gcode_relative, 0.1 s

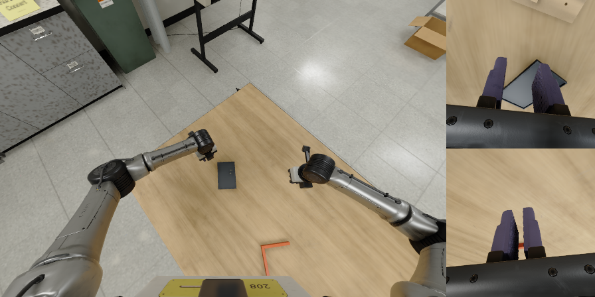R 341 -301 949, 0 0 -100, 1 -100 0, 10. L 476 81 854, -1 0 -100, 53 -85 0, 34. Base. Head 0 69. Camera 216 0 1612, 37 0 -93, 0 -100 0

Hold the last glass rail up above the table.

T2 G91 G1 X16.2 Y9.2 Z-5.7 A0.1 B0.1 C-2.0 S33.6
